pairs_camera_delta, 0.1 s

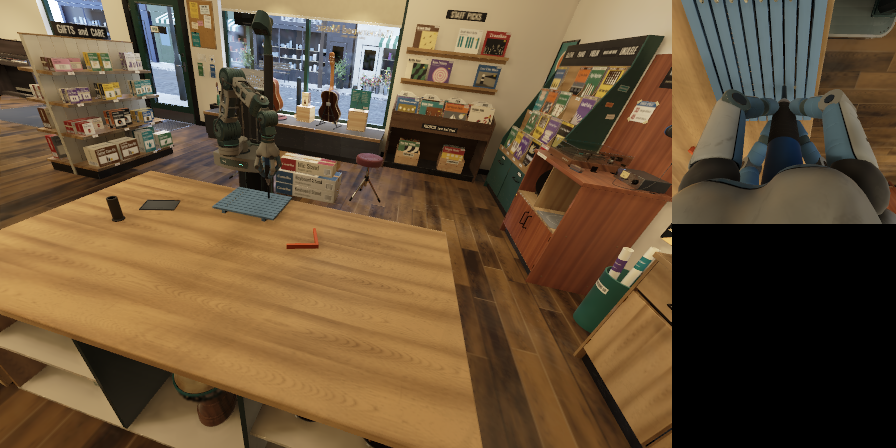R -334 -248 1384, -11 85 51, 85 -19 50, 25, tips 0 -23 155, 23 0 155, 0 22 156, -21 0 156. Base. Camera 695, 10 -85 -51

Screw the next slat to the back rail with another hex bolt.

position x=+0 y=+1 z=+1 rotation rx=-0.1 ry=+0.0 rz=+0.0 grip=-15 thumb thumb_x=-1 thumb_y=+15 thumb_z=-7 index index_x=-25 index_y=-1 index_z=-15 middle middle_x=-7 middle_y=-24 middle_z=-13 ring ring_x=+28 ring_y=-1 ring_z=-17
